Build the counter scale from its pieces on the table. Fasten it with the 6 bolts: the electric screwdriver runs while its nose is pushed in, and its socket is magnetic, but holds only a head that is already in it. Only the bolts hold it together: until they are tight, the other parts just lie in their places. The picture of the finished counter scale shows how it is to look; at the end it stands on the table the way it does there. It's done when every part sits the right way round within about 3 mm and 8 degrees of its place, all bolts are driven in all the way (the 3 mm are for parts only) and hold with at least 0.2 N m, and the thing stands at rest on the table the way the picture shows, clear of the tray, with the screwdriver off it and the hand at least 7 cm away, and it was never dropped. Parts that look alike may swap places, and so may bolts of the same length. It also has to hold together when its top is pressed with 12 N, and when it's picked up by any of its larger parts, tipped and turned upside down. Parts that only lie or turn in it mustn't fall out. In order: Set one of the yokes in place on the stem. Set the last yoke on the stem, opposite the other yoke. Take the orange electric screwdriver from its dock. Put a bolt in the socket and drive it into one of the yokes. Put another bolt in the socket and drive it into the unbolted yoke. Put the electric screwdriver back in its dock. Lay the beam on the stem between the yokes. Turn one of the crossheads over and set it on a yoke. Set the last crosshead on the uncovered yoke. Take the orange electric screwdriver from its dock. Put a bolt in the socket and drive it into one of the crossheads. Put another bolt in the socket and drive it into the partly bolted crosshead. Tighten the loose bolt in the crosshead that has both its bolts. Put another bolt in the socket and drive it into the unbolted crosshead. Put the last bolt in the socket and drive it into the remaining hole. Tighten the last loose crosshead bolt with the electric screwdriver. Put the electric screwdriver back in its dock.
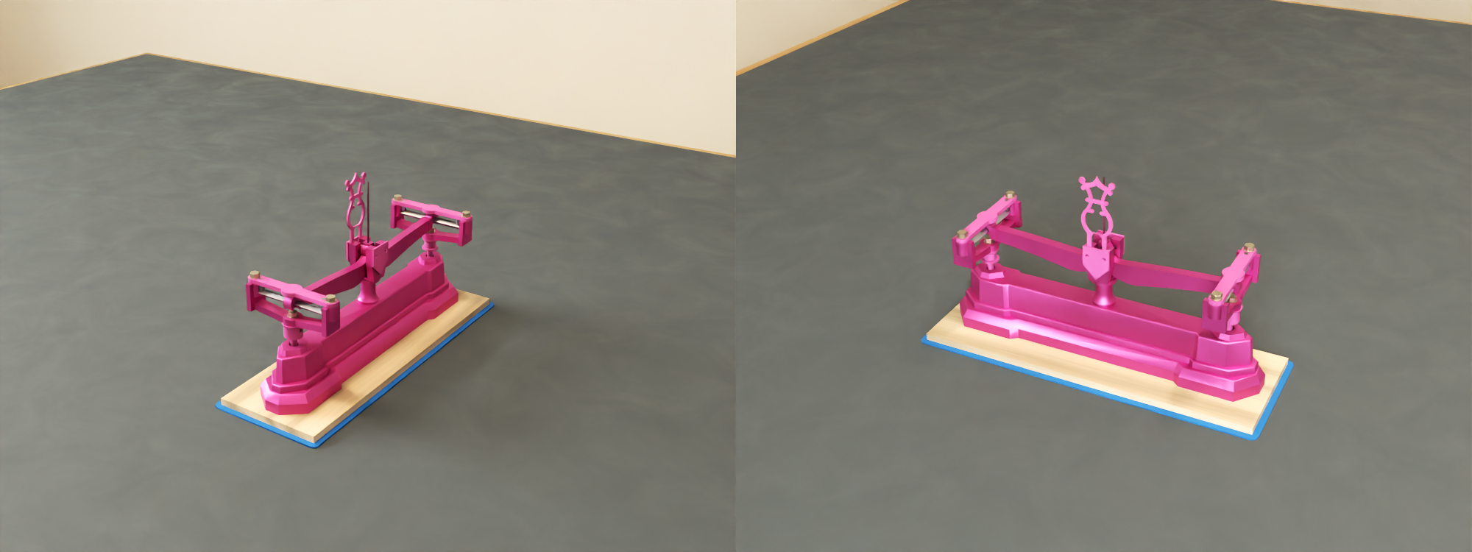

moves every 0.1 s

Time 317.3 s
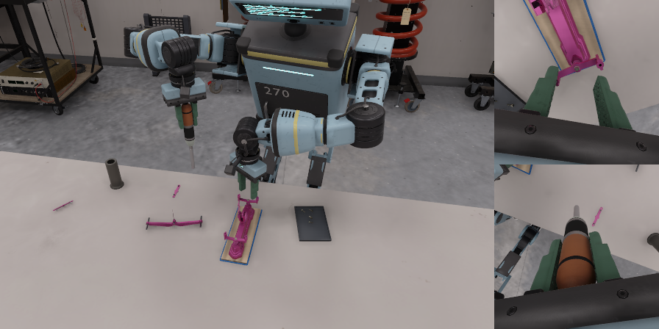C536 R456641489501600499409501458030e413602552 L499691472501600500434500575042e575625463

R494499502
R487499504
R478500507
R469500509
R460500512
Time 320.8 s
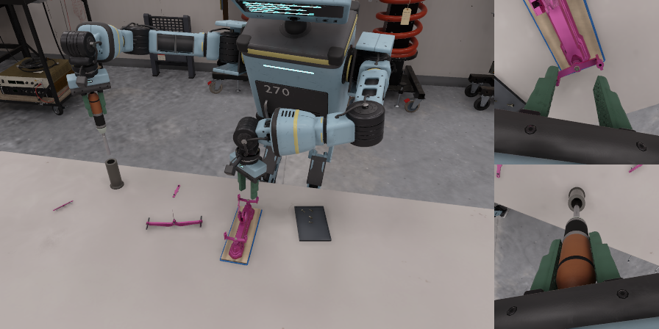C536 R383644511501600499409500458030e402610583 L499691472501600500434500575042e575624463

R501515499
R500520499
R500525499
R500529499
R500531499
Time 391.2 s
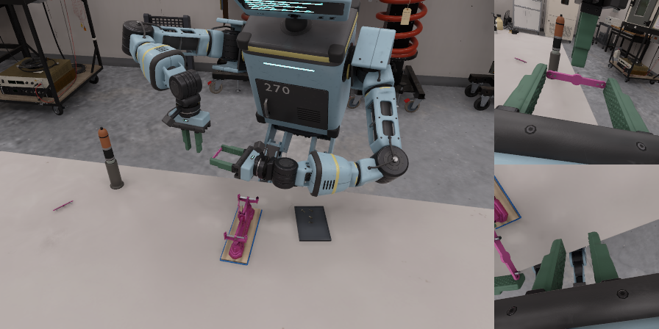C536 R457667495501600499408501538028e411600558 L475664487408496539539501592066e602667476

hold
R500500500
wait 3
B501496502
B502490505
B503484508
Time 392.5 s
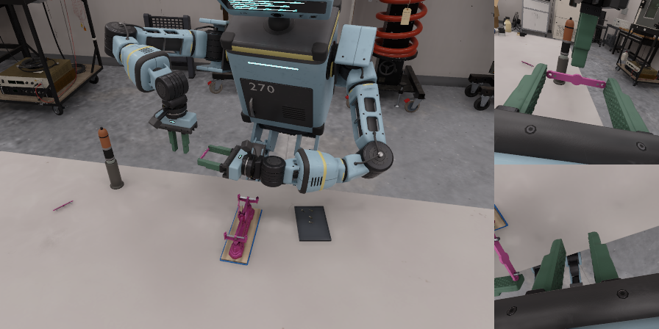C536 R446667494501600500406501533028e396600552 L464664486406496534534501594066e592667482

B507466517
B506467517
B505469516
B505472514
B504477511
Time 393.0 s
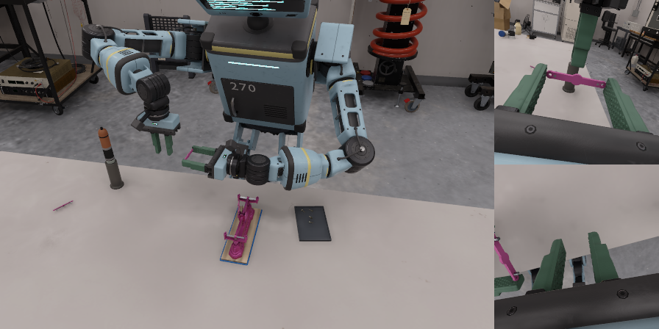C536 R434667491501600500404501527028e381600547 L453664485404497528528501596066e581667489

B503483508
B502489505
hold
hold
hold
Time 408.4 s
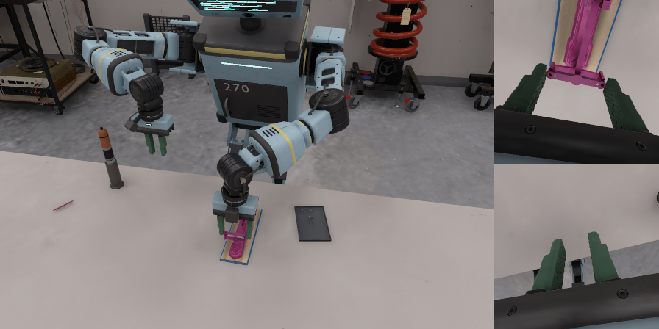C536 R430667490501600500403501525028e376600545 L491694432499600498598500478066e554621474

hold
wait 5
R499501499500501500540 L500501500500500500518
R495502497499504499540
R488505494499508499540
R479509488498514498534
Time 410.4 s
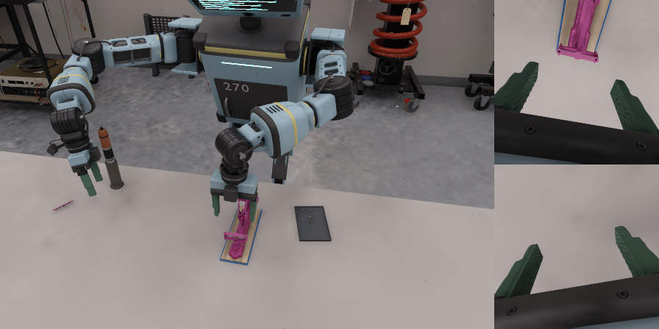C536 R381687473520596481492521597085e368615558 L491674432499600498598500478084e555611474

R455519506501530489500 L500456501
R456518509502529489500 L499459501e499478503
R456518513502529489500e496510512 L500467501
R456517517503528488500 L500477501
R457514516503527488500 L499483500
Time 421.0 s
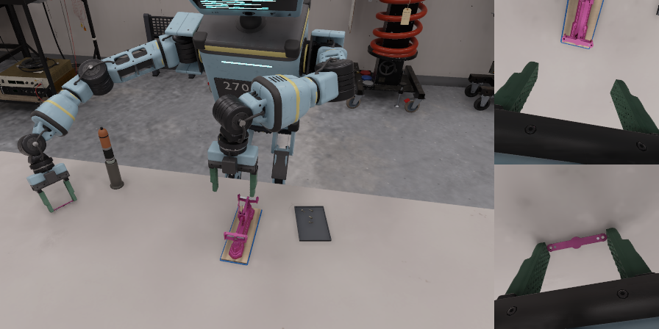C536 R347713482532589468571500571067e369633559 L490655432499600498598500478084e555600476

R502489500500499500500
R505484498499498501500
R512479496498496502500
R520475493497493504500
R528473491496490506500
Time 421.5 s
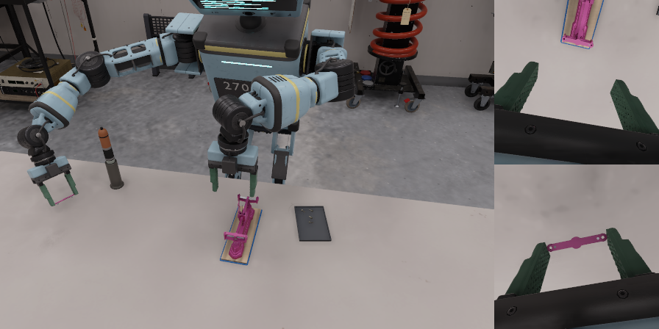C536 R352703480531589467566505575067e366627563 L490655432499600498598500478084e555600476

R536473488496487507500e495480507
R540473486495486507500
R541473486495485507500
R541472485495485508500
R542473485495485508500
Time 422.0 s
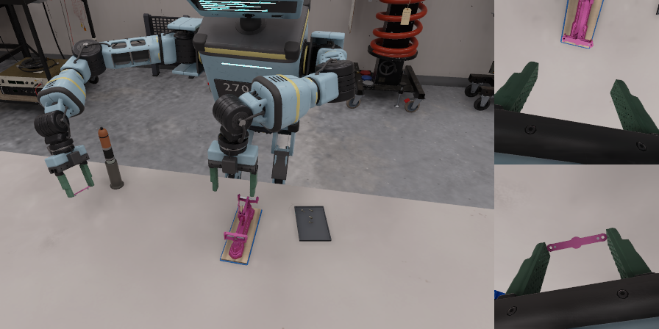C536 R374689473527590467542520588067e365618565 L490655432499600498598500478084e555600476

R542473485495485508500
R542474486495485508500
R543476486495484508500e507484484
R544478487496484509500
R545483489496484509500
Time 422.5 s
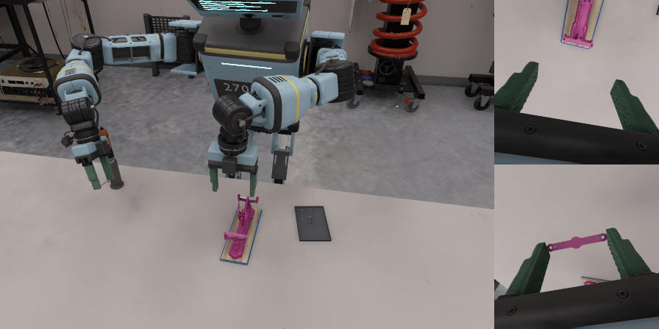C536 R397675465522591466511533594067e368610558 L490655432499600498598500478084e555601476

R547489492495483509500
R549494495495483510500
R552497497496482510500
R552500497496482510500e518489474
R552500497496482510500
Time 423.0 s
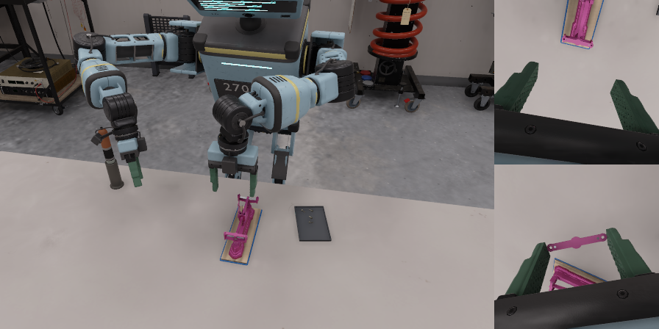C536 R424672462516592464474539588067e375605545 L490655432499600498598500478084e555600476

R552501498496482510500
R550506500497482511500
R549504502497482511500e528492472
R549506505497482510500 Le501504499
R549509507497483510500e532494473
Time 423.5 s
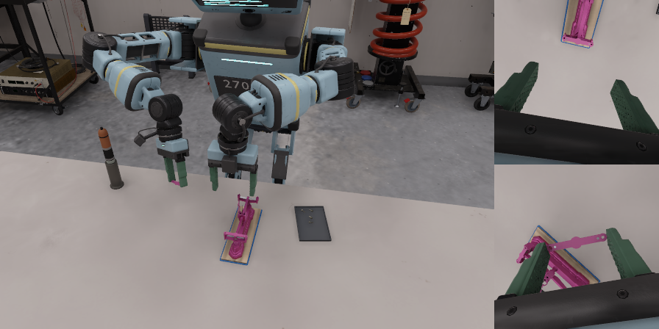C536 R452673462510592463439535571067e389601530 L490654432499600498598501478084e555599476

R548514510498483510500
R549507509497483510500
R549512511498483510500e541498475
R549513511499483510500
R548513511499483510500
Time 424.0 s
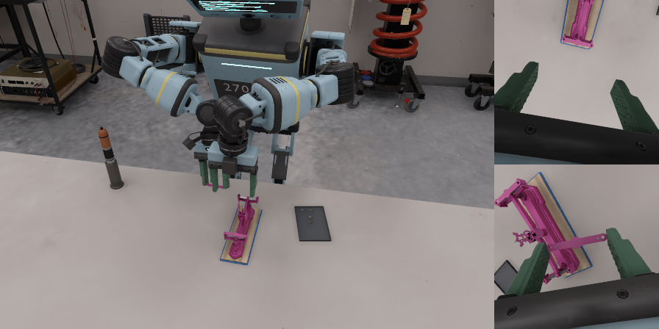C536 R478681467504592462414522546067e410600516 L490656432499600498598500478084e555602476

R546512510499484510500
R541514509499485509500e545503486
R533515507499488507500 Le499497501
R523514505500492504500e526507494
R513512503500495502500
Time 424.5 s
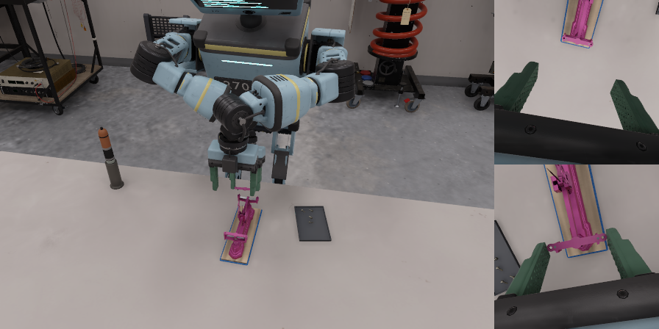C536 R498687471499592461403509523067e432602509 L490654432499600498598501478084e555600476

R505513503
R501503499
hold
hold
R500500500
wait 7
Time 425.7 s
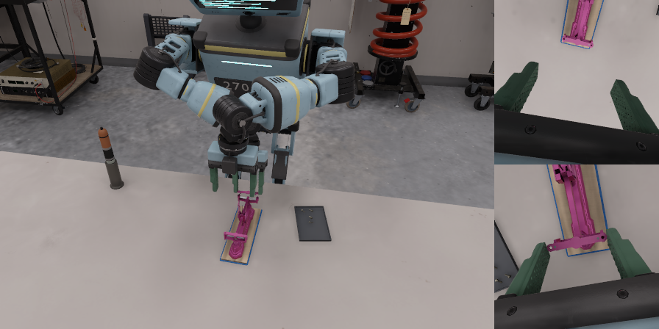C536 R500691472499592461403508521067e433605509 L490655432499600498598500478084e555601476

hold
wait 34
R500502500498500501500
R501504500496500501500
R501505500496500501500
R500505500
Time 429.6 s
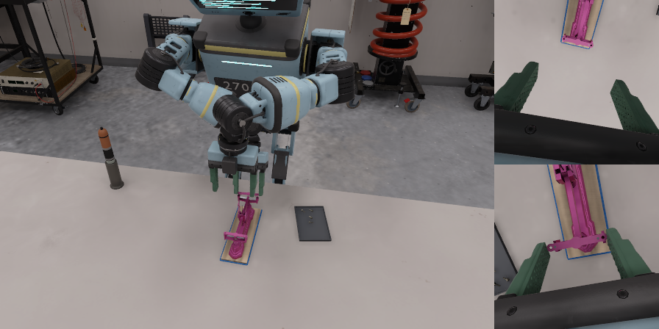C536 R500692472498590457403508521067e434605508 L490655432499600498598500478084e555601476

R500505500
R500504500
R500502500
R500502500
R499501500
R499501500
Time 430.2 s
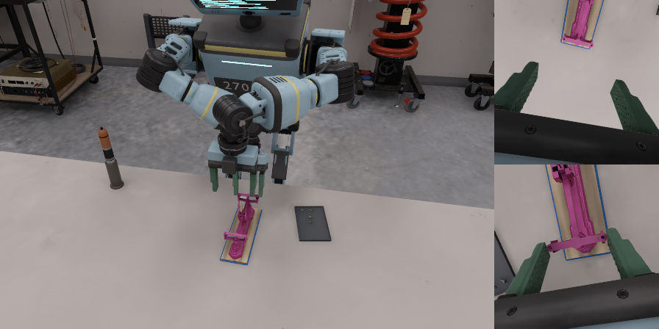C536 R499694472498590457403508521067e434606508 L490655432499600498598500478084e555601476

R499501500
R499501500500501501500
R499501500500501502500
R499501500501500503500
R499501500501500503500
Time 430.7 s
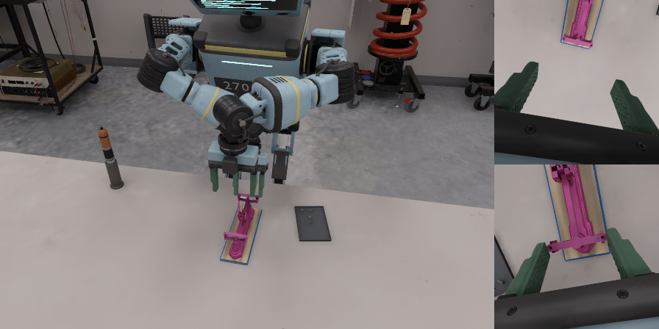C536 R499694472496590457402505521067e436606508 L491655432499600498598500478084e555601476

R499501500501500503500
R500502500501500503500
R500502500500500503500
R500501500500500502500
R500501500
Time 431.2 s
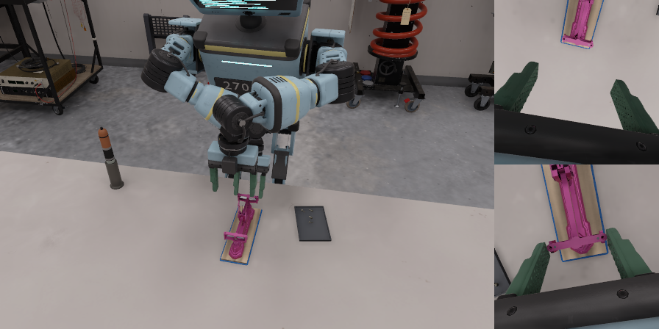C536 R499694472491590458402500521067e438606508 L490655432499600498598500478084e555601476

hold
hold
hold
hold
hold
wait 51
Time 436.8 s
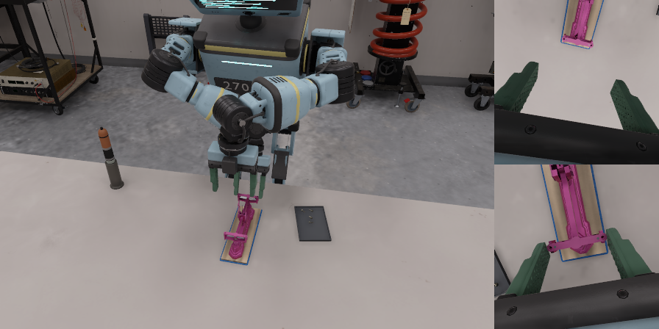C536 R499694472491590458402500521067e438606508 L490655432499600498598500478084e555601476

hold
hold
R500501499500500500518
hold
hold
hold
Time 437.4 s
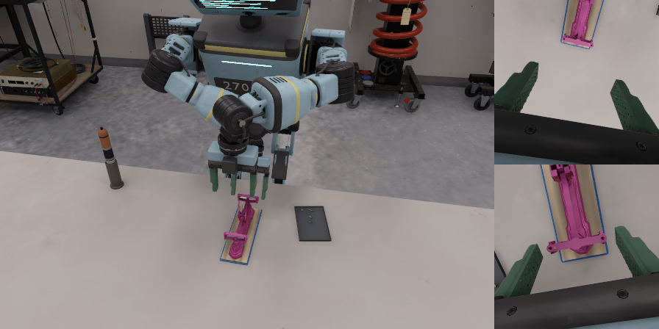C536 R499695472491590458402500521085e439607508 L490655432499600498598500478084e555601476

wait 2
R500499500
R500498500
R500494500
R500489500
R498484500
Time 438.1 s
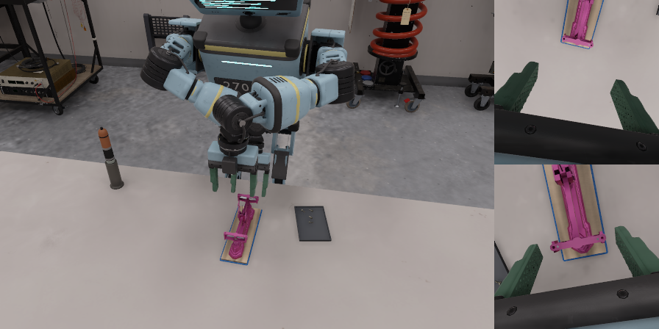C536 R499691472491590458402500521085e438605508 L490655432499600498598500478084e555601476

R493481500501499501500e492484503
R486479500502498501500 Le500499500
R477480499503496501500
R468480497504495501500
R459488499505493502500
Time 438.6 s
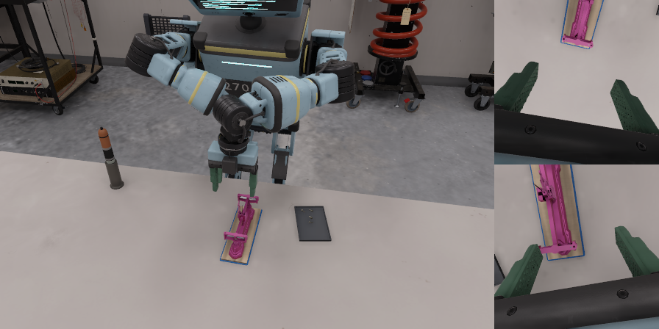C536 R487681471492592462401497515085e428596511 L490655432499600498598500478084e555601476

R454486497505492502475
R451487498506492502500
R451486498506492502500
R452486500505492502500e462491522
R452486502505492502500
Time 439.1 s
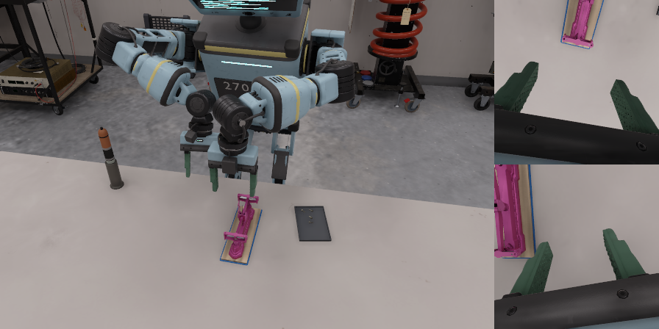C536 R461673471494595470400493498060e405592522 L490655432499600498598500478084e555601476

R452486504505492502500
R453488508506492502500
R453486511506492501500
R454486514506491501500e469497532
R454486515506491501500
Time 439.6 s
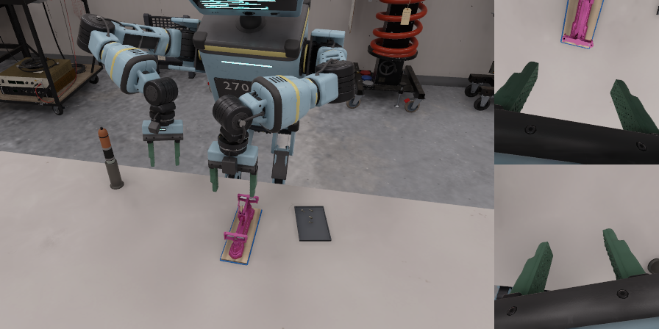C536 R436666476496598479402492482060e386590537 L490655432499600498598500478084e555601476

R455486516505491501500
R456485518505492501500
R457486521506492501500
R458486524506491501500e480502536
R459486526505491500500
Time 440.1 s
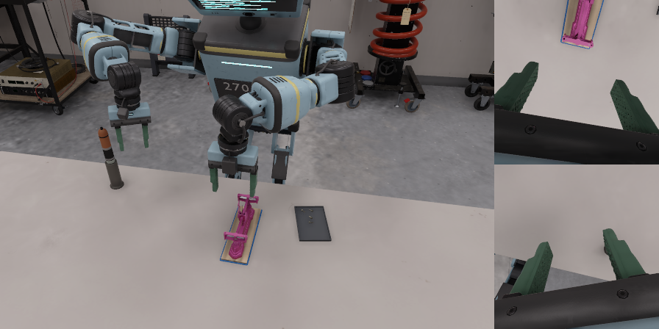C536 R412658488498599488406494465060e373592556 L490655432499600498598500478084e555601476

R461485528505492500500e481513537
R461485529505492500500
R461487530505492500500
R462487528505492500500
R467488524505493500500
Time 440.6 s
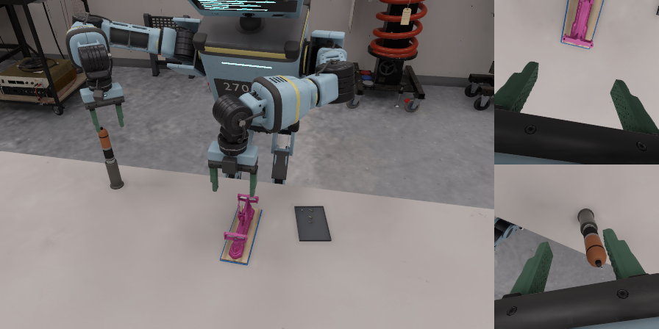C536 R391650504500600496413498451060e364599576 L490655432499600498598500478084e555601476

R474491519504494500500
R482494513503496500500
R489496508
hold
hold
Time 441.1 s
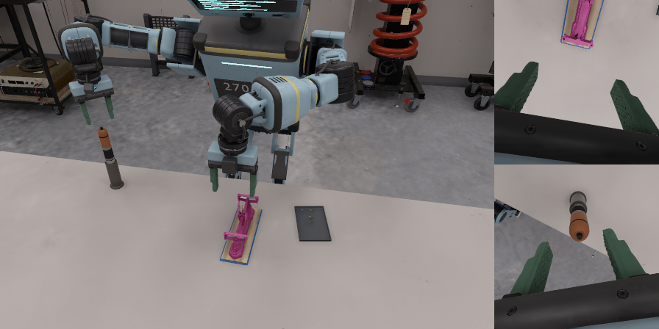C536 R385648509501600499415500447060e363601583 L490655432499600498598500478084e555601476

R500500500500499500500
hold
hold
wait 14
R500501500
R499504500
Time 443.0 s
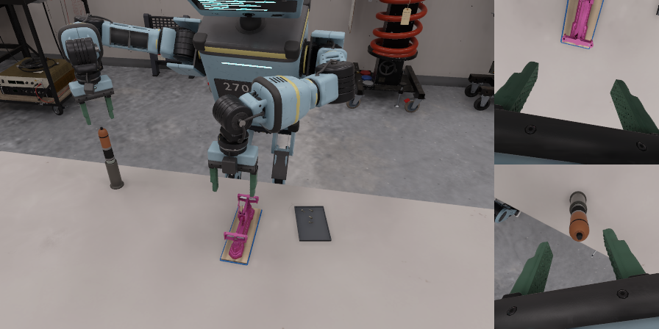C536 R385648509501600499416500446060e363602583 L490655432499600498598500478084e555601476

R498509501
R497516503
R497524503
R497530503e499506504
R498533502
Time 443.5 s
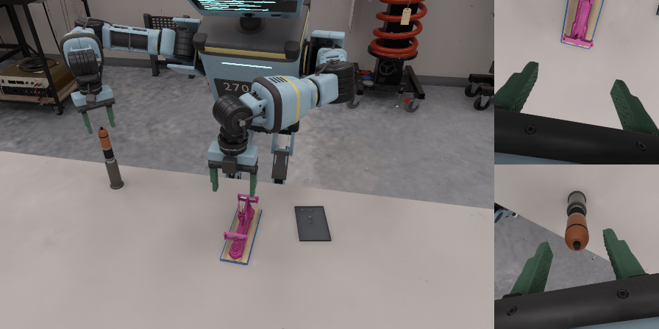C536 R383658510501600500416501446060e362605585 L490655432499600498598500478084e555601476

R499531501
R500529500
R500525500
R500519500
R500512500
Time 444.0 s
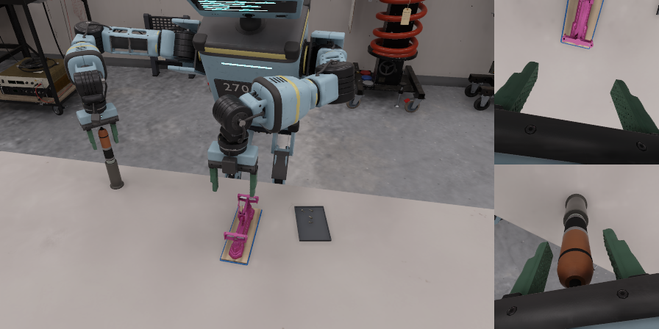C536 R383673510501600500416500446060e362608584 L490655432499600498598500478084e555601476

R501506500
hold
hold
R500500500500500500460
R500500500500500500460
